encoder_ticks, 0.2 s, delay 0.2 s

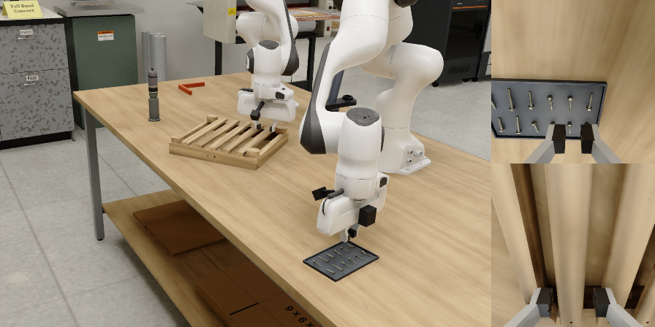R joints 37 19 17 143 -17 19 35, 312 33 68, 1 1 -100, 57 -82 0, 38. L joints -17 34 -18 119 21 30 50, 522 706 49, 0 0 -100, -98 -19 0, 14. Camera 1286 1488 658, -49 -79 -38, -86 52 3
2472,2261,2245,3674,1853,2268,2447,38,1851,2435,1839,3407,2290,2386,2614,14

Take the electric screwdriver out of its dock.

2360,2145,2298,3741,1951,2312,2264,60,1851,2435,1838,3407,2289,2386,2614,14
